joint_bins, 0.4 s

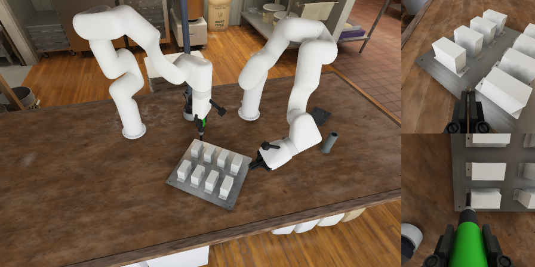R joints 49 -14 9 138 2 56 4, 262 -3 951, 0 -1 -100, 80 -61 0, 34. L joints -38 22 35 133 62 55 -142, 478 180 847, 0 -86 -51, -100 -2 3, 2. Camera 989 -172 1624, -68 16 -71, 22 98 0

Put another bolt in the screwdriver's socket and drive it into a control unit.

128 128 128 128 128 128 128 0 129 131 129 125 127 128 124 0
